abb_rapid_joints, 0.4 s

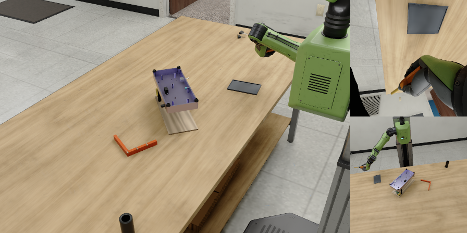R joints 12 48 103 -109 -65, 395 -572 174, -30 -94 -18, 46 2 -89, 21, tips 15 29 124, 24 64 125, 6 66 125, -10 43 56. Torso joints 663. Base. Camera -114 1027 937, 46 -67 -58, -84 -55 -4
MoveAbsJ [11.7,47.8,102.8,-108.6,-65.0], vmax, fine, tool0;
g_MoveTo 21.4;
Set_thumb [15.2,28.7,124.3];
Set_index [24.1,64.1,125.1];
Set_middle [5.8,66.1,125.2];
Set_ring [-10.0,42.8,55.9];
Set_torso [662.6];
Set_base [0.0,0.0,0.0];

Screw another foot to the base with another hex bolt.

MoveAbsJ [11.6,47.8,103.0,-108.6,-64.9], vmax, fine, tool0;
g_MoveTo 6.6;
Set_thumb [17.3,59.3,112.4];
Set_index [21.2,48.1,119.1];
Set_middle [6.3,50.1,117.5];
Set_ring [-9.9,42.8,55.9];
Set_torso [687.8];
Set_base [0.1,0.0,0.0];
